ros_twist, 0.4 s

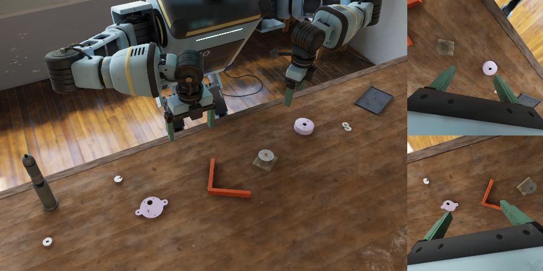R 451 -234 982, 0 0 -100, 0 100 0, 110. L 428 139 958, 0 -2 -100, -52 86 -2, 87. Base. Camera 1136 -537 1727, -62 31 -72, 44 90 1

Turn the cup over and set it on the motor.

right_twist: {linear: {x: 0.000, y: 0.000, z: 0.000}, angular: {x: 0.00, y: 0.00, z: 0.00}}
right_gripper: {position: 0.110}
left_twist: {linear: {x: -0.007, y: 0.121, z: -0.161}, angular: {x: -0.03, y: 0.01, z: 0.52}}
left_gripper: {position: 0.087}
cmd_vel: {linear: {x: 0.000, y: 0.000}, angular: {z: 0.000}}
